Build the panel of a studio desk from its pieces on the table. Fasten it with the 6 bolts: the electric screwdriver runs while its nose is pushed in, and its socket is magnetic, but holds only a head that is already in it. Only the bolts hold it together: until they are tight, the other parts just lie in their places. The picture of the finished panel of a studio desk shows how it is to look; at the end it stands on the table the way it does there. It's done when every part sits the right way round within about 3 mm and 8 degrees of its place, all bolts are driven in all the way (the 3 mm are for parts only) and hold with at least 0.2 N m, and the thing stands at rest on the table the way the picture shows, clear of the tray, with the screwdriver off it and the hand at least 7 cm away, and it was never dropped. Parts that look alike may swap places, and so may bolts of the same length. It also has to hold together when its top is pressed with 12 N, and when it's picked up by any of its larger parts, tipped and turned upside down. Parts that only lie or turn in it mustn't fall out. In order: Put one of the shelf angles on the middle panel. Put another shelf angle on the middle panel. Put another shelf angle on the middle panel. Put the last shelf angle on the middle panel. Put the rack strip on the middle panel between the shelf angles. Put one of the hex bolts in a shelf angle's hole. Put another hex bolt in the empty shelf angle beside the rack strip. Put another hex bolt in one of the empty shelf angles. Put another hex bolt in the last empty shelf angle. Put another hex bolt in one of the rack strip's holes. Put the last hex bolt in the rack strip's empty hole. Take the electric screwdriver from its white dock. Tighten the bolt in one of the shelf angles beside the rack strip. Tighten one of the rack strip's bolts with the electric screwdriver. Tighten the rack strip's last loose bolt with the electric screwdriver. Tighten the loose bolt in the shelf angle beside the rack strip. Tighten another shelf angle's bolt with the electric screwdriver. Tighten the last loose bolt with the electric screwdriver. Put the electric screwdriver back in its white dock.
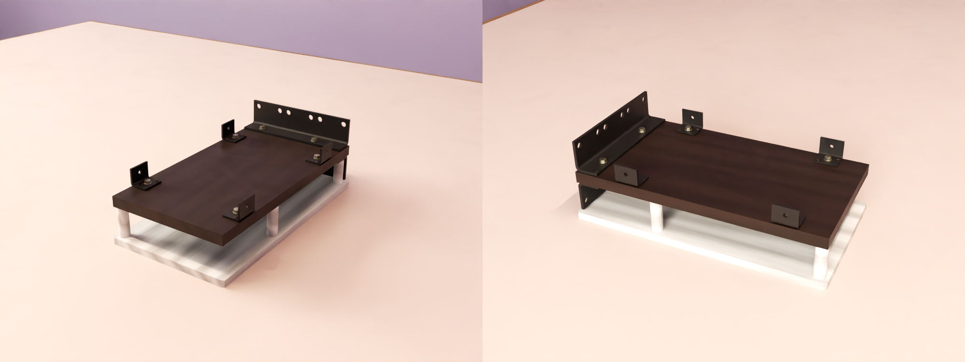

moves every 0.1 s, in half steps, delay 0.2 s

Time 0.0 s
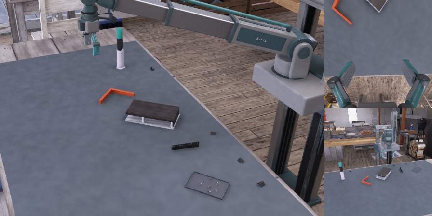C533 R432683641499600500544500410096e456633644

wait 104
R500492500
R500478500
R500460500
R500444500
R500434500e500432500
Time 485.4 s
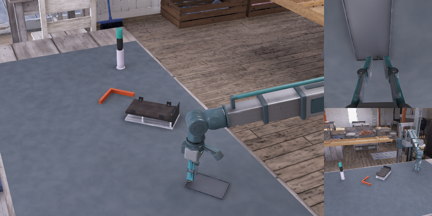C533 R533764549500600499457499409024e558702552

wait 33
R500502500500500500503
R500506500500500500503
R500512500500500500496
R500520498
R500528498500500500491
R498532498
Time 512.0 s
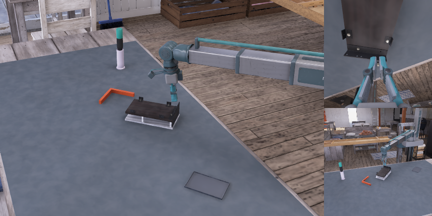C533 R518748660513599496509502600006e532690651

hold
hold
hold
hold
hold
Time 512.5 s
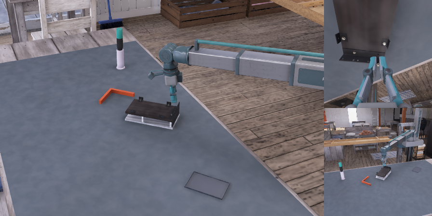C533 R517751662512599499511500599006e532692651

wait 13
R500500500500502500500
R498504500
R498508500
R498518502
R498524502
R496530502
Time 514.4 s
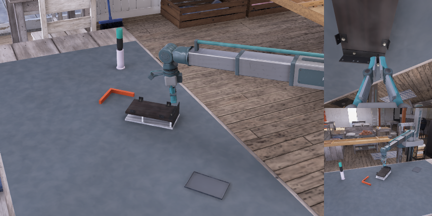C533 R517752662512599499512500599006e532693651

R496530502500502500500
R496526500
R498518500
R500512500
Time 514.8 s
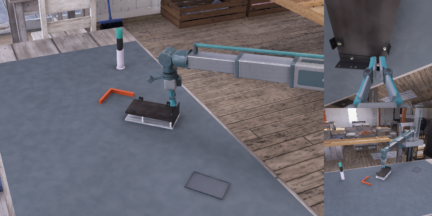C533 R517757662512599498513500599006e531697652

hold
hold
hold
hold
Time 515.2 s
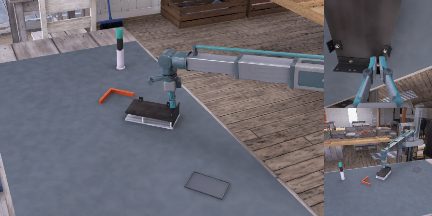C533 R517758662512599498513500599006e531699652

hold
hold
hold
hold
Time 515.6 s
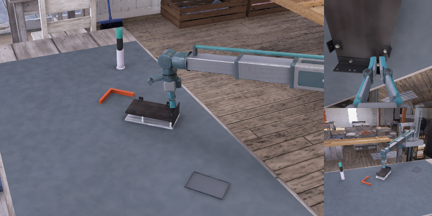C533 R517758662512599498513500599006e531699652

R502502502
hold
R506502500
R506502500
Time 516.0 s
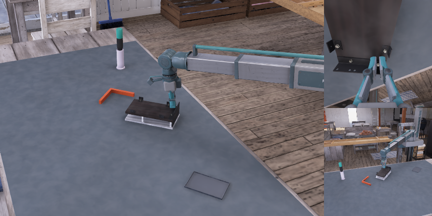C533 R517758662512599498513500599006e531699652

hold
R500502502
hold
R498502500
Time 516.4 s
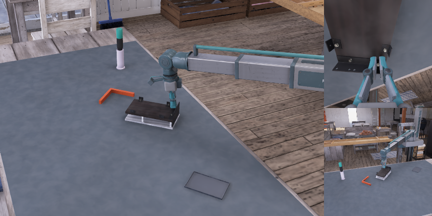C533 R517758662512599498513500599006e532699652

hold
R500502498
hold
R502500500
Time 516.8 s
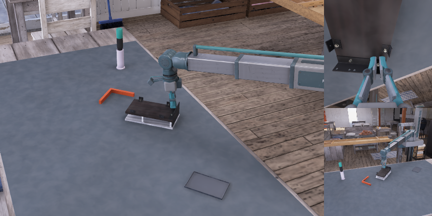C533 R517759662512599498513500599006e532699652

hold
hold
hold
hold
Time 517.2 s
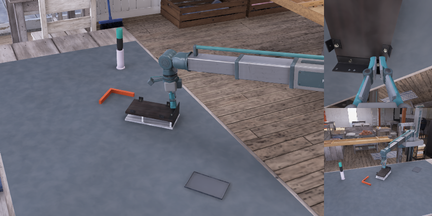C533 R517759662512599498513500599006e532699652

hold
hold
hold
hold
R500502500
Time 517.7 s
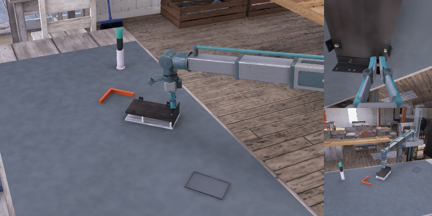C533 R517759662512599498513500599006e532699652

R500504500
R502506500
R502506500
R504506500
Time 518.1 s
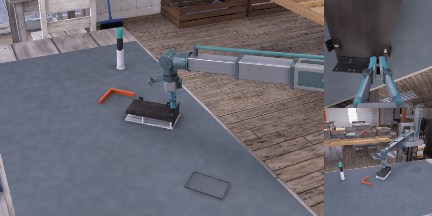C533 R517759662512599498513500599006e532699652

R502504500
R502502502
hold
R502502500500500500508
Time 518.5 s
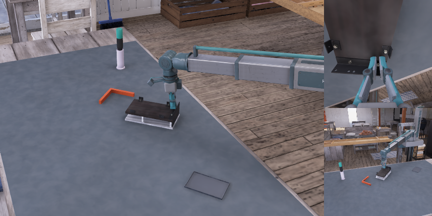C533 R517760662512599498513500599006e532700652

hold
hold
hold
hold
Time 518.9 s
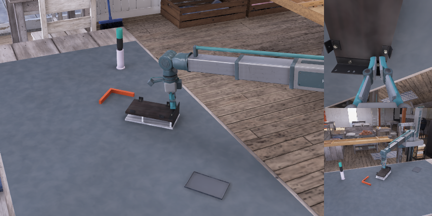C533 R517760662512599498513500599007e532700652

hold
hold
hold
R500500500
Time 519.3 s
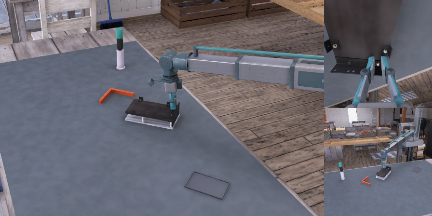C533 R517760662512599498513500599014e532700652

hold
hold
hold
hold
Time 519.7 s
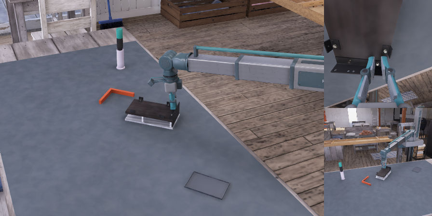C533 R517760662512599498513500599014e532700652

hold
hold
hold
hold
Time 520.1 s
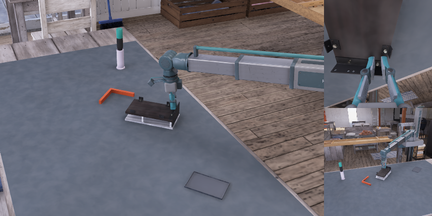C533 R517760662512599498513500599014e532700652

hold
hold
hold
hold
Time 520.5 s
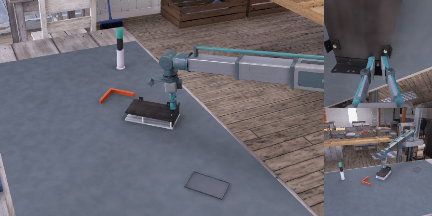C533 R517760662512599498513500599014e532700652

hold
hold
hold
hold
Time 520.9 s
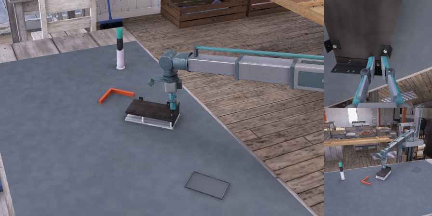C533 R517760662512599498513500599014e532700652

hold
hold
hold
hold
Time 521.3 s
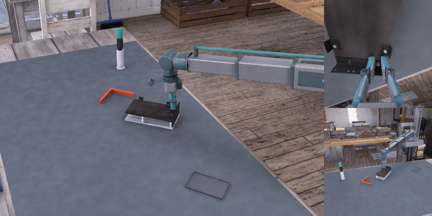C533 R517760662512599498513500599014e532700652

hold
hold
hold
hold
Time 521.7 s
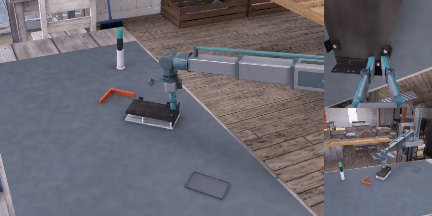C533 R517760662512599498513500599014e532700652

hold
hold
hold
hold
